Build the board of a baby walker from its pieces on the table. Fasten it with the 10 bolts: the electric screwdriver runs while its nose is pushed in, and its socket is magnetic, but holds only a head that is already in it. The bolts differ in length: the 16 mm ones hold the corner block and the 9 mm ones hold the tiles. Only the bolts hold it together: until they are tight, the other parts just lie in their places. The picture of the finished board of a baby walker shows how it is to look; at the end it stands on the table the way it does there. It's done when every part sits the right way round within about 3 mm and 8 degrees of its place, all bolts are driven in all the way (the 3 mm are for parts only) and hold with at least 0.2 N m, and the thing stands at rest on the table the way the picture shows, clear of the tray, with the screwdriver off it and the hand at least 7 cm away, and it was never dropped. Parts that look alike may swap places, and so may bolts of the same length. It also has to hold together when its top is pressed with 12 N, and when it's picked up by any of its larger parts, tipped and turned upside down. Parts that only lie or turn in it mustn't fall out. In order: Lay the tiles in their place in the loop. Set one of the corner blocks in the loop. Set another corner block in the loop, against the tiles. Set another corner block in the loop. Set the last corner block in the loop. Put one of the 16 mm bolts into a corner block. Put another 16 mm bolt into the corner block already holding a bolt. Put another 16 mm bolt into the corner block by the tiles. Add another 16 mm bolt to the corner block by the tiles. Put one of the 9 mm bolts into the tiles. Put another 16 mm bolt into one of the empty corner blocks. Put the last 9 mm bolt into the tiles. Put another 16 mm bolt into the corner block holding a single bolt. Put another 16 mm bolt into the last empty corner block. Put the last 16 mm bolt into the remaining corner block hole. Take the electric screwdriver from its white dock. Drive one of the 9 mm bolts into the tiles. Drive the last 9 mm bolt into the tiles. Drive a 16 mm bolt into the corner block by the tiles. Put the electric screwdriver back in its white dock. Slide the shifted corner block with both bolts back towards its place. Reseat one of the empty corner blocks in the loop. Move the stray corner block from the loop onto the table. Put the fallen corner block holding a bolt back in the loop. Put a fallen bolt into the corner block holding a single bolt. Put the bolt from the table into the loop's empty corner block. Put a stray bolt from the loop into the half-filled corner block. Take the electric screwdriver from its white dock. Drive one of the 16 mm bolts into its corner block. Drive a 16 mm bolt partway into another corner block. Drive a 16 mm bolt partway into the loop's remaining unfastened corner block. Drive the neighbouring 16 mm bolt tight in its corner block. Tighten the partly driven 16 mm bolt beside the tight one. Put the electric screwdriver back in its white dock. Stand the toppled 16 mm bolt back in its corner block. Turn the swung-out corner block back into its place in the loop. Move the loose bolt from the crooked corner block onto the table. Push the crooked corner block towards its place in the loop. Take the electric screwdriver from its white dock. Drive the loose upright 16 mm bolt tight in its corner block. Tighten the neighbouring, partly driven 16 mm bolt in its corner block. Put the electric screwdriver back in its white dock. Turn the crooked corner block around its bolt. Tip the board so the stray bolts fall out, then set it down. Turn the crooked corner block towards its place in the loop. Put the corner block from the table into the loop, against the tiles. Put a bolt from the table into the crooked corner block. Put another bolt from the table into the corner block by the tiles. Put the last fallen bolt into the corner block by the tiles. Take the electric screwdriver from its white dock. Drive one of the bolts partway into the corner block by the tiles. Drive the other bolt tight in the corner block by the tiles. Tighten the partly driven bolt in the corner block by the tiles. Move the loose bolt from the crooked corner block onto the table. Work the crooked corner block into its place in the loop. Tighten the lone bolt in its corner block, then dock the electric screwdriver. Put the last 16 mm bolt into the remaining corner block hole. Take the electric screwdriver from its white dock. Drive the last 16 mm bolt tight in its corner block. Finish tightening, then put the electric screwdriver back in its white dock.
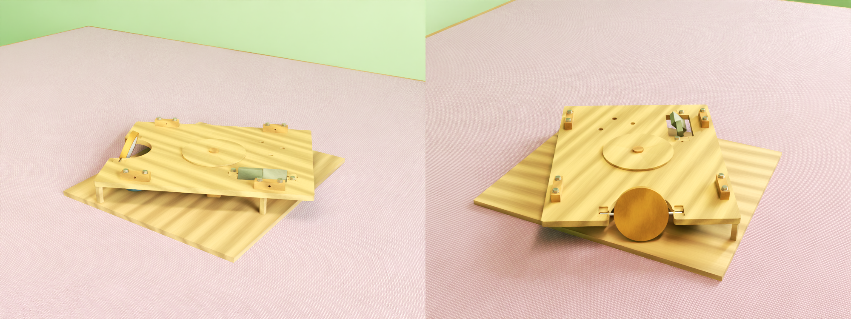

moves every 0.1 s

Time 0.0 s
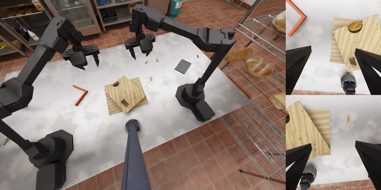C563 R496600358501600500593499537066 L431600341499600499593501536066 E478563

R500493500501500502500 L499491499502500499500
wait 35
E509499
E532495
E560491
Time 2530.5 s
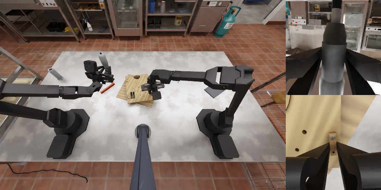C560 R512658336496600503597503523008 L446609357523515596403503522029 E500560

hold
hold
hold
hold
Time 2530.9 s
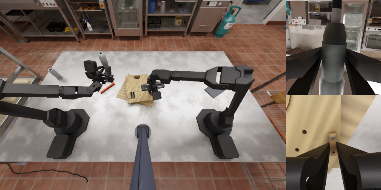C560 R512658336496600503597503523008 L446609357523515596403503522029 E500560

hold
hold
hold
hold
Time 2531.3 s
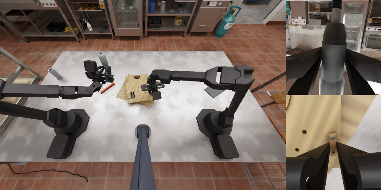C560 R512658336496600503597503523008 L446609357523515596403503522029 E500560

hold
hold
hold
hold
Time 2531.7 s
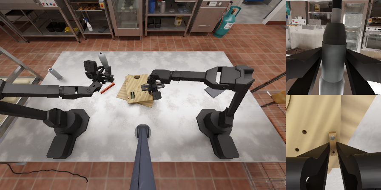C560 R512658336496600503597503523008 L446609357523515596403503522029 E500560

hold
hold
hold
hold
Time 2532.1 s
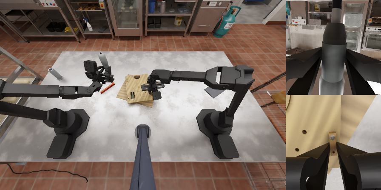C560 R512658336496600503597503523008 L446609357523515596403503522029 E500560

hold
R498485502502501504500
R498485503502502504500
hold
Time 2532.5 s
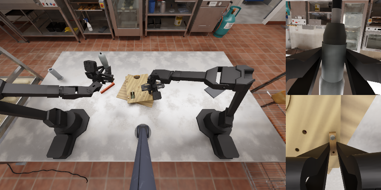C560 R512658336496600503597503523008 L446609357523515596403503522029 E500560

hold
hold
hold
hold
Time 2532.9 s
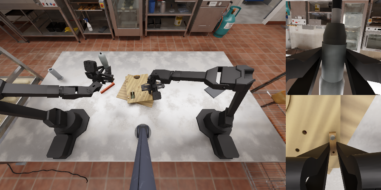C560 R512658336496600503598503522008 L446609357523515596403503522029 E500560

hold
hold
hold
hold
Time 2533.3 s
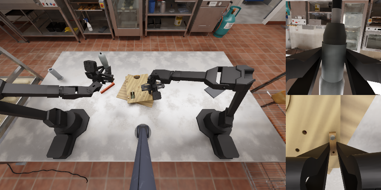C560 R512658336496600503598503522008 L446609357523515596403503522029 E500560

hold
hold
hold
hold
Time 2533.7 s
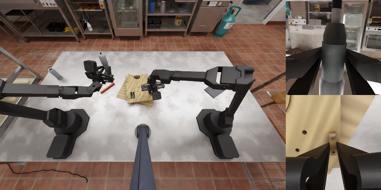C560 R512658336496600503598503522008 L446609357523515596403503522029 E500560

hold
hold
hold
hold
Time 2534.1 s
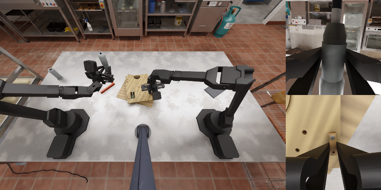C560 R512658336496600503598503522008 L446609357523515596403503522029 E500560

hold
hold
hold
hold
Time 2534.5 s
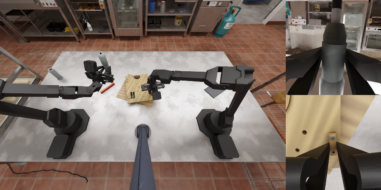C560 R512658336496600503598503522008 L446609357523515596403503522029 E500560

hold
hold
hold
hold
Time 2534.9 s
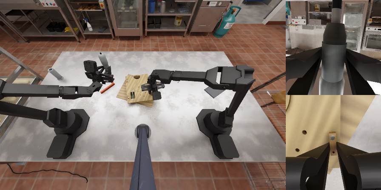C560 R512658336496600503598503522008 L446609357523515596403503522029 E500560

hold
hold
hold
hold
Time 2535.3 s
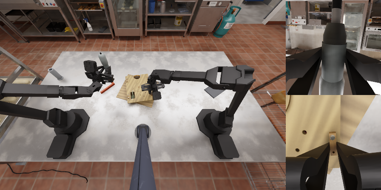C560 R512658336496600503598503522008 L446609357523515596403503522029 E500560

hold
hold
hold
hold
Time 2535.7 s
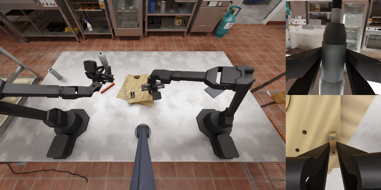C560 R512658336496600503598503522008 L446609357523515596403503522029 E500560

hold
hold
hold
hold
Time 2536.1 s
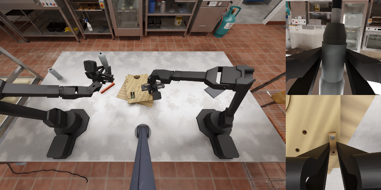C560 R512658336496600503598503522008 L446609357523515596403503522029 E500560

hold
R497486503502501503515
R497487502502501503511
R497488502501500503500
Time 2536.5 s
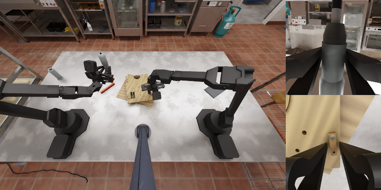C560 R512658336496600504598503521019 L446609357523515596403503522029 E500560

R496489501501499503500
hold
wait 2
R496483502502500503500
R495475502502500504500
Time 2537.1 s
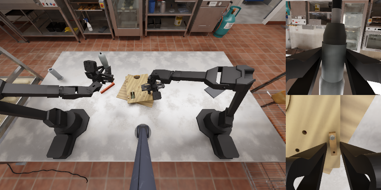C560 R512658336496600503598503522019 L446609357523515596403503522029 E500560

R495469502
R493465503
R493468503
R494474502
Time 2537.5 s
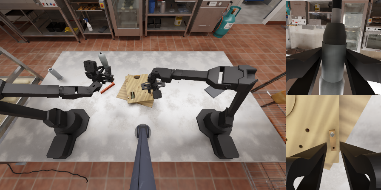C560 R512654336496600503598503522019 L446609357523515596403503522029 E500560

hold
hold
hold
hold
hold
hold
hold
hold
R494481502
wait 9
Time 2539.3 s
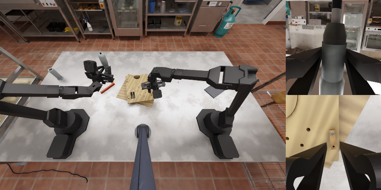C560 R512654336496600503598503522019 L446609357523515596403503522029 E500560

hold
hold
hold
hold
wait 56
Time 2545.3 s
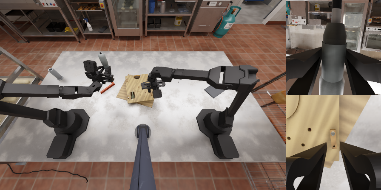C560 R512653336496600504598503522019 L446609357523515596403503522029 E500560

hold
hold
hold
hold
hold
hold
hold
hold
hold
hold
hold
hold
hold
R495484502502500504500
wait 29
R496487501
R498493499501501502500
R500500497500501500500
R501501496499501499500
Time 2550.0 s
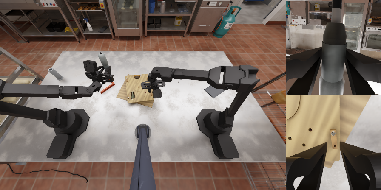C560 R512653336495600504598504521019 L446609357523515596403503522029 E500560

hold
hold
R499498500500501501500
R498500500
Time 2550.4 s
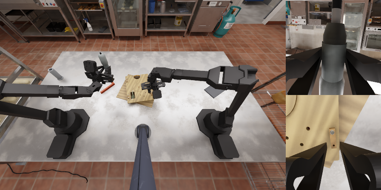C560 R512654335497600503598503521019 L446609357523515596403503522029 E500560

R498502500
R498505500
R498506500
R498505500
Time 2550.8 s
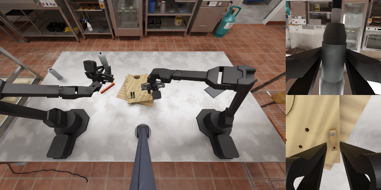C560 R512656336496600503598503520019 L446609357523515596403503522029 E500560

R499504500
R499502500
R499501500
R499501500
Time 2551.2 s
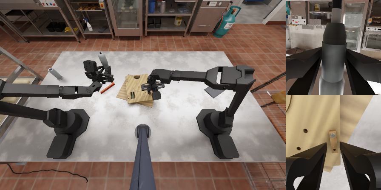C560 R512657336496600503598503520019 L446609357523515596403503522029 E500560

R499501500
hold
hold
hold
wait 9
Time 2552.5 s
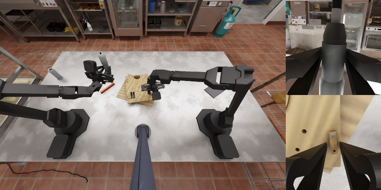C560 R512658336496600503598503520019 L446609357523515596403503522029 E500560

hold
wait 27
R499496500500500501481
hold
hold
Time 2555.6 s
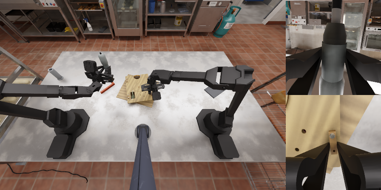C560 R512658335497600503598503520009 L446609357523515596403503522029 E500560

hold
hold
hold
hold
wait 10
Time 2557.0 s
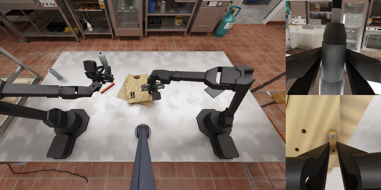C560 R512658335497600503598503520008 L446609357523515596403503522029 E500560

R498496500501500501515
R498496500501500501510
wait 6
R497490502501500502500
R495478503502500504500
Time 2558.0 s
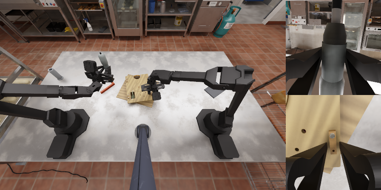C560 R512658335497600503598503520018 L446609357523515596403503522029 E500560

R494470504
R493465504502500505500
R493465504
hold
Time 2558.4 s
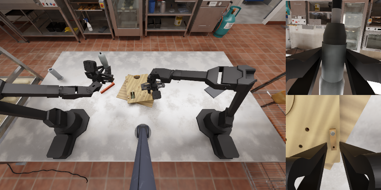C560 R512655335497600503598503521018 L446609357523515596403503522029 E500560

hold
hold
hold
hold
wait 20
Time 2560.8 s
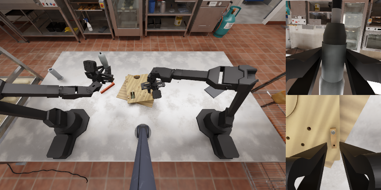C560 R512654336496600503598503521018 L446609357523515596403503522029 E500560

hold
hold
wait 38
R496478504502500504500 L506489501
R497472505 L513487503503500498500
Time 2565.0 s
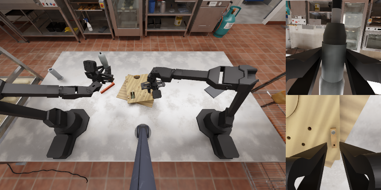C560 R512653336496600503598503521018 L446609357523515596403503522029 E500560

R501464513503498505500 L525483504
R507459524504497506500 L537479504
R517462537506495507500 L550477503503499497500
R526468548507494507500 L559477502504499497500
